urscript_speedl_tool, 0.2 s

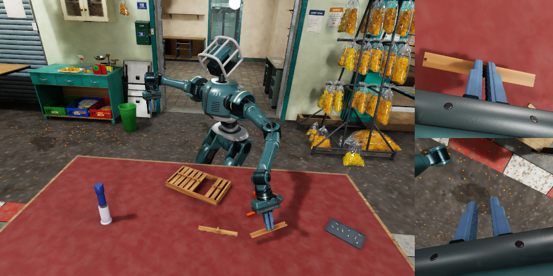R -340 591 1514, 0 100 0, -84 0 -55, 20. L 283 791 729, 21 89 -41, -93 5 -36, 7. Base. Camera 1625, 1 47 88, 100 -3 0

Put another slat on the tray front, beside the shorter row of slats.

speedl(in_tool([0.000, 0.000, 0.000, 0.00, 0.00, 0.00]), a=5) # right
rq_move(209) # right
speedl(in_tool([-0.085, 0.041, -0.151, -0.18, -0.30, 0.89]), a=5) # left
rq_move(255) # left
set_base([0.000, 0.000, 0.00])
